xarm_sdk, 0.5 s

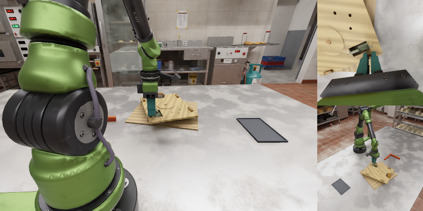R 317 -109 59, 0 0 -100, -100 1 0, 11. Camera -174 -122 314, 90 -2 -43, -3 -100 -1
arm.set_servo_cartesian([317.1, -108.9, 58.6, -180.0, 0.0, -90.7])
arm.set_gripper_position(104)

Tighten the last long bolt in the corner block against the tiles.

arm.set_servo_cartesian([320.0, -108.0, 57.4, -180.0, 0.0, -54.5])
